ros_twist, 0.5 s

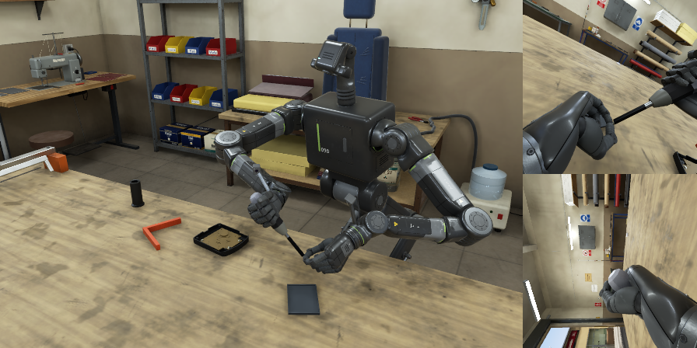R 596 180 248, 28 81 51, 94 -12 -32, 0, tips 35 64 103, 20 37 69, 5 36 69, -9 31 65, -21 30 63. L 522 224 65, 54 -72 -43, -81 -58 -5, 0, tips 18 -39 106, 19 -51 108, 7 -45 63, -10 -43 56, -22 -42 51. Base. Camera 1282 870 734, -63 -67 -39, -72 69 -2

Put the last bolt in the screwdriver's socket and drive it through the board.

right_twist: {linear: {x: 0.000, y: 0.001, z: 0.000}, angular: {x: 0.00, y: 0.00, z: 0.00}}
right_gripper: {position: 0.000}
right_thumb: {thumb_x: 0.000, thumb_y: 0.000, thumb_z: 0.000}
right_index: {index_x: 0.000, index_y: 0.000, index_z: 0.000}
right_middle: {middle_x: 0.000, middle_y: 0.000, middle_z: 0.000}
right_ring: {ring_x: 0.000, ring_y: 0.000, ring_z: 0.000}
right_little: {little_x: 0.000, little_y: 0.000, little_z: 0.000}
left_twist: {linear: {x: 0.002, y: 0.001, z: 0.000}, angular: {x: 0.04, y: -0.05, z: 0.08}}
left_gripper: {position: 0.000}
left_thumb: {thumb_x: 0.002, thumb_y: -0.002, thumb_z: 0.002}
left_index: {index_x: 0.000, index_y: 0.000, index_z: 0.000}
left_middle: {middle_x: 0.000, middle_y: 0.000, middle_z: 0.000}
left_ring: {ring_x: 0.000, ring_y: 0.000, ring_z: 0.000}
left_little: {little_x: 0.000, little_y: 0.000, little_z: 0.000}
cmd_vel: {linear: {x: 0.000, y: 0.000}, angular: {z: 0.000}}
